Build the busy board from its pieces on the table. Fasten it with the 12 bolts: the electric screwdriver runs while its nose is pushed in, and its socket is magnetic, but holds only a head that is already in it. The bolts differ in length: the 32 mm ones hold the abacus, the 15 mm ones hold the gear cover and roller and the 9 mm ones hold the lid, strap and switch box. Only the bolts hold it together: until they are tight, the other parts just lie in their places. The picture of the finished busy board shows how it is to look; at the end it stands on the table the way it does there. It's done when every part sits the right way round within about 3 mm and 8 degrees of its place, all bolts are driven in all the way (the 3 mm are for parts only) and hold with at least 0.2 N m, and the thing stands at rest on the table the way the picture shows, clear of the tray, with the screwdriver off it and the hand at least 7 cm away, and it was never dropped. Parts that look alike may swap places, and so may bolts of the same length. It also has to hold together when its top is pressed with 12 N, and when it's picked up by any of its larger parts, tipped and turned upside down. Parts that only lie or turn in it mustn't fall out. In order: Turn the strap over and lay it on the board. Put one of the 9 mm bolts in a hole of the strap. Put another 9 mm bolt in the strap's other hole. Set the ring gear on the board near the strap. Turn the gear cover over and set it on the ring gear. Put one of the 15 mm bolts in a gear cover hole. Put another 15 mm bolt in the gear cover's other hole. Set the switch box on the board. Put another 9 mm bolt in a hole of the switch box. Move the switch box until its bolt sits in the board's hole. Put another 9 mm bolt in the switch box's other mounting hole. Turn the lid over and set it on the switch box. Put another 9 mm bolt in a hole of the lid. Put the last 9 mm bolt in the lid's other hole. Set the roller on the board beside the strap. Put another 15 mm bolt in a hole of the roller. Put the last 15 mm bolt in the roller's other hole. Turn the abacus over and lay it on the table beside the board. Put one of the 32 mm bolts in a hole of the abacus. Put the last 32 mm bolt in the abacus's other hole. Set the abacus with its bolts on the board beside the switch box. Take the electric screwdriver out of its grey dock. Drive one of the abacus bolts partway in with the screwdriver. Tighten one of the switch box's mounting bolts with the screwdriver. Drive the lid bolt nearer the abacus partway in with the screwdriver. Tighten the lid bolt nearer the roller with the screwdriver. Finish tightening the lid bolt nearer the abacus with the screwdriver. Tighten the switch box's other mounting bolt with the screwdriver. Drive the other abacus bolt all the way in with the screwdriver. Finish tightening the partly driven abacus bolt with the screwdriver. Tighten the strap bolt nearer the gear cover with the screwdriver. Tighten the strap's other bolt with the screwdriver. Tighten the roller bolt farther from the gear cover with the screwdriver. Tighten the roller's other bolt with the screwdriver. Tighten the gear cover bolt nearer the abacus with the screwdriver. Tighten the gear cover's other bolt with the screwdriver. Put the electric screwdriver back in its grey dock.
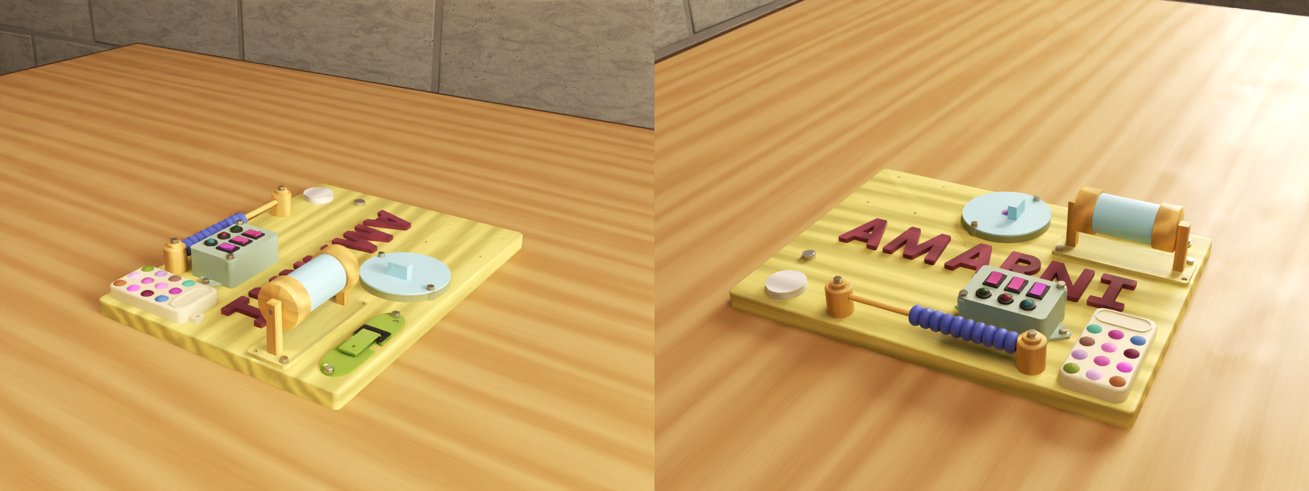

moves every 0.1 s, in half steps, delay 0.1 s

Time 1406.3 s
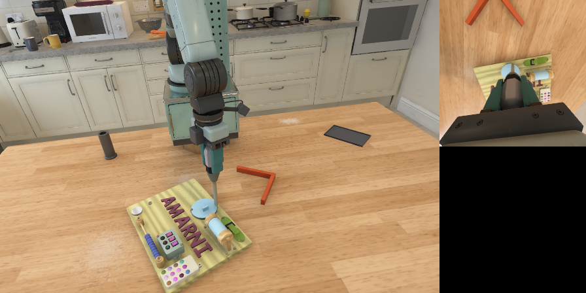C533 R488602389499600499554500416034e471474430

R501498502
R501498502
hold
R498498501
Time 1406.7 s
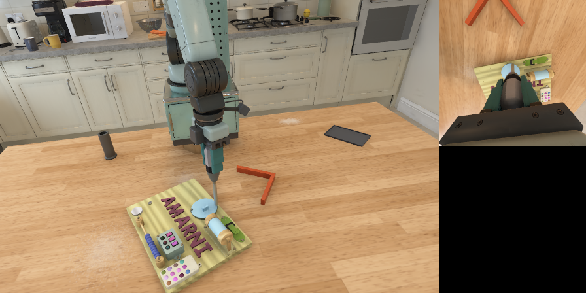C533 R488602390499600499553500415034e472474430

hold
R497498499
R499498498
R501498497
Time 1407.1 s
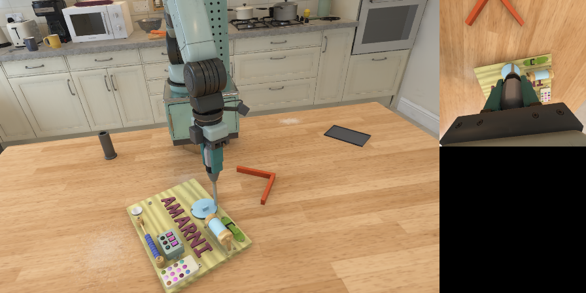C533 R488602390499600499553500415034e471474430

hold
R503500501
hold
hold
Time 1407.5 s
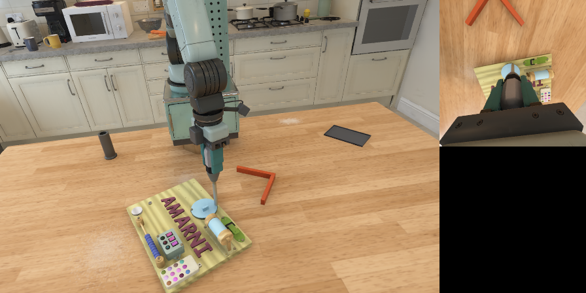C533 R488602389499600499553500415034e472474430

hold
R499500503
hold
R498500501
hold
